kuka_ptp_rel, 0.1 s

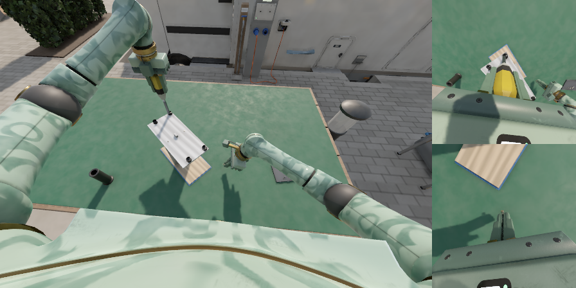R joints 37 19 -62 80 77 -75 -26, 413 -17 43, -1 45 -89, 100 4 1, 2. L joints 75 31 -53 71 118 -139 84, 569 266 332, 1 0 -100, 1 -100 0, 33. Torso joints 413. Base. Head 5 57. Camera 112 7 677, 54 5 -84, 9 -100 0

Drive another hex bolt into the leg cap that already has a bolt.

R: PTP_REL {A1 0.10, A2 -2.81, A3 0.04, A4 -2.63, A5 -0.03, A6 1.53, A7 -0.89}
R: GRIP(0.0)
L: GRIP(0.0)
